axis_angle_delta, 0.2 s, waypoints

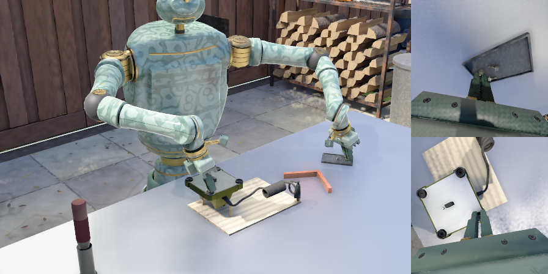R 591 -111 880, 0 33 -94, 100 -1 0, 7. L 447 529 780, -4 39 -92, -99 -10 0, 4. Base. Camera 1804 -674 1623, -84 38 -40, 42 91 -2

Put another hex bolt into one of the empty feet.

right position: 0.3 0.0 -0.3; rotation: -0.61 0.78 -0.13 0.3; gripper: 0.0
left position: 0.0 0.0 0.0; rotation: -0.12 -0.75 -0.65 0.1; gripper: 0.0
base: 0.0 0.0 0.0
